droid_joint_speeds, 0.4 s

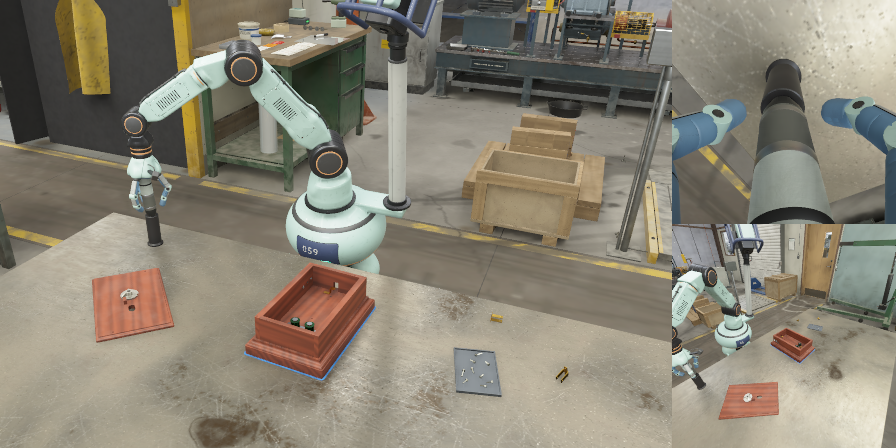R joints 59 28 92 12 56 -5, 263 -449 138, 0 2 -100, 50 -87 -1, 60, tips 0 -38 147, 33 19 147, -33 19 147. Torso joints 180. Base. Camera 1560 698 907, -82 -34 -45, -39 92 2

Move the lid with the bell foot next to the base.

[0.00, -0.01, -0.01, 0.00, 0.02, 0.00, 0.57, 0.000, 0.000, 0.000, 0.000, 0.000, 0.000, 0.000, 0.000, 0.000, 0.000, 0.000, 0.000, 0.000]
